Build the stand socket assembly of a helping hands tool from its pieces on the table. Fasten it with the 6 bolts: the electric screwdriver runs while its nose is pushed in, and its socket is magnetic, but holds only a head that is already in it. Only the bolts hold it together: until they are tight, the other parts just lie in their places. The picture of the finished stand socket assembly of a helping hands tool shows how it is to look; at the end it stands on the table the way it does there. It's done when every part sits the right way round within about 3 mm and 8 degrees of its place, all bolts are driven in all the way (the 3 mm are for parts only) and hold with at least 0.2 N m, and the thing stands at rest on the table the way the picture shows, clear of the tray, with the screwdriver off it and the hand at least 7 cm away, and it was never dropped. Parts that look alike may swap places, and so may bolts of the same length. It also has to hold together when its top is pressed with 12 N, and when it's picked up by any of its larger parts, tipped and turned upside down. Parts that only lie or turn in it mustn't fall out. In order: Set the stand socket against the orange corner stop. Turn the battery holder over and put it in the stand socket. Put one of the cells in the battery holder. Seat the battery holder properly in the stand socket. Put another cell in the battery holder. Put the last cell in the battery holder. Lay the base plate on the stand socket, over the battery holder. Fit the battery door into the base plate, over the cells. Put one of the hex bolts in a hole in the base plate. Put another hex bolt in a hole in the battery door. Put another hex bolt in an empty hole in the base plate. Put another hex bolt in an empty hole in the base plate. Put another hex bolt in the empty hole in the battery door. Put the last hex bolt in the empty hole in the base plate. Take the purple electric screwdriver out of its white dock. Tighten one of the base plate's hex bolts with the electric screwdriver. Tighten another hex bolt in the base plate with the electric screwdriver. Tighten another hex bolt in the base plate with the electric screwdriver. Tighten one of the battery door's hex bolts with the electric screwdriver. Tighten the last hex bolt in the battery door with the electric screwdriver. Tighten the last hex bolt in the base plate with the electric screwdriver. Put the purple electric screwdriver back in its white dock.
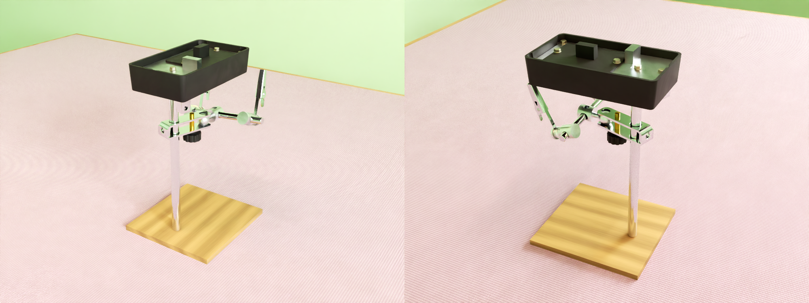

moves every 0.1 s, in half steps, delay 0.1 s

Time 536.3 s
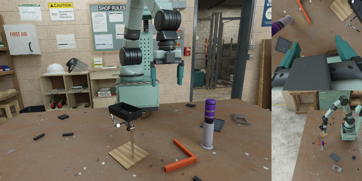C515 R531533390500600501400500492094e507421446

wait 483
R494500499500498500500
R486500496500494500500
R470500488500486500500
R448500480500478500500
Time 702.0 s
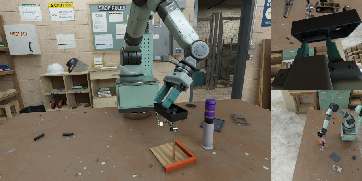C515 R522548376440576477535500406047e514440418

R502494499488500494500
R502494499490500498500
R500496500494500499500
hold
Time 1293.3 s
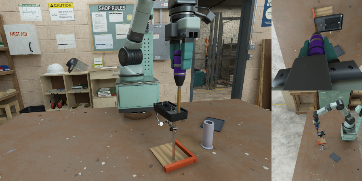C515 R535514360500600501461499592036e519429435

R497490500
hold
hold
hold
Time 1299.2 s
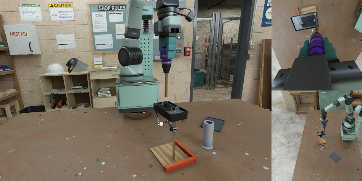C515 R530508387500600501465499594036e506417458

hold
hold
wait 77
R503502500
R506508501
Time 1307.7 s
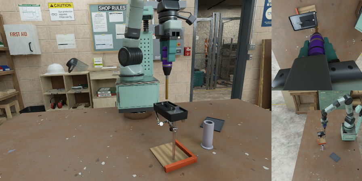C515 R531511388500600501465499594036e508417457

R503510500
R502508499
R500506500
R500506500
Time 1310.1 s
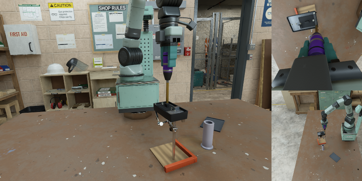C515 R531515388500600501465499594036e509418456

hold
hold
hold
R500508500
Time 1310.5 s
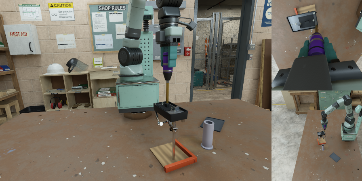C515 R531515387500600501465499594036e509418455

hold
hold
hold
R500508500
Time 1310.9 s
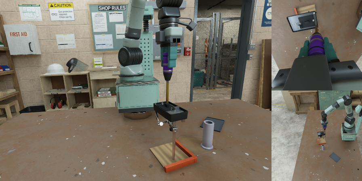C515 R531515387500600502465499594036e509418455

hold
R500510500
hold
hold
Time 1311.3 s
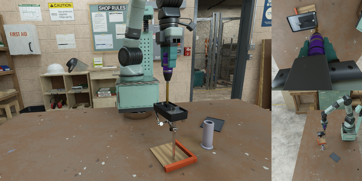C515 R531516387500600502465498594036e509418455

R497510500
hold
hold
hold
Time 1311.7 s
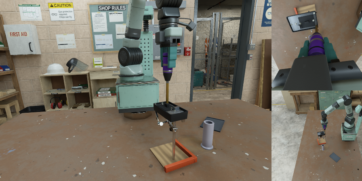C515 R531516387500600502465498594036e509418455

hold
hold
hold
hold
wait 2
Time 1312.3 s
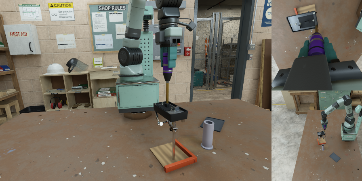C515 R531516387500600502465498594036e509418455

R500506500498498501500
R500498500498494501500
R500492500498492501500
R500492500
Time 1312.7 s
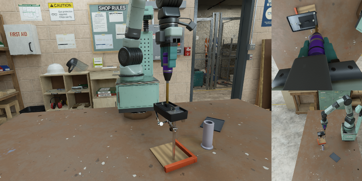C515 R531515387500600502463499593036e509418456

R500494500
R502490499
R502490499
hold
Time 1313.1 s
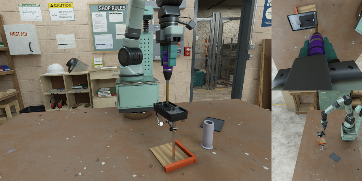C515 R532514387500600501461499592036e509418456

hold
hold
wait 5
R497494500
R497488500
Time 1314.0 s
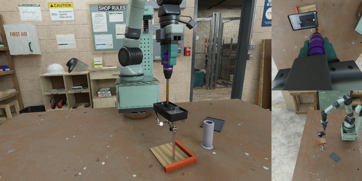C515 R531513387500600501461499592036e508418456

R490478498
R482472494
R470472491499502498500
R460476489500504500500
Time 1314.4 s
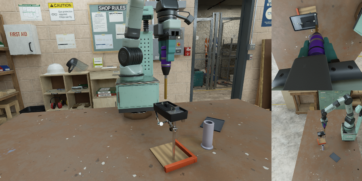C515 R528508386500600501462499592036e506417458

R455484485500506500500
R456494484
R463502489500504500500
R477508493
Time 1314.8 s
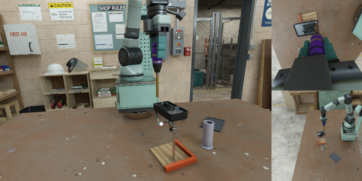C515 R519507383500600501465499594036e504417457

R488506497
hold
R499498498
hold
hold
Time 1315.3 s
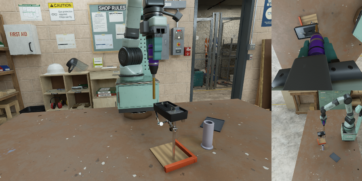C515 R518508383500600501465499594036e504417457

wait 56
R501502502
R504512502
R508518501
R507518499
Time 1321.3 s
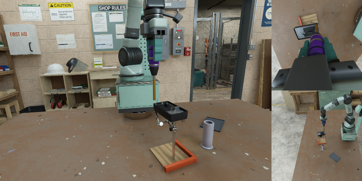C515 R518510383500600501465499594036e505417456

R506516501
R503512500
R501508502
hold
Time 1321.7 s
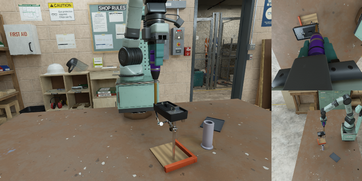C515 R519513383500600501465499594036e506418455

hold
R503496500
R503494500
R501492502
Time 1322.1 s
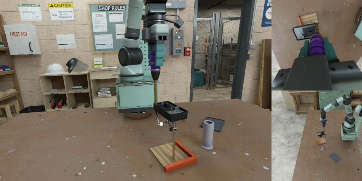C515 R519513383500600501465499594036e506418455

R500490500
hold
R500496500
hold
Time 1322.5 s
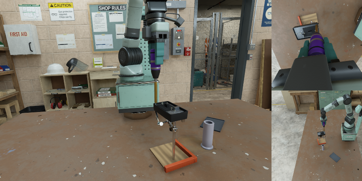C515 R519512383500600501465499594036e506418455

hold
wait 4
R500494500
R500490500
R497486500
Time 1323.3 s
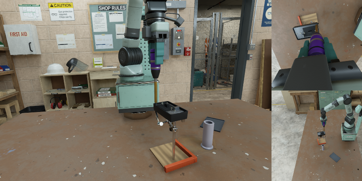C515 R519511383500600501465499594036e505417456

R494484499
R493484498
R493484498
R494490499
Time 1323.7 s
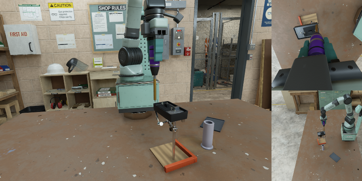C515 R518508383500600501465499594036e504417456

R497494500
R497498500
hold
hold
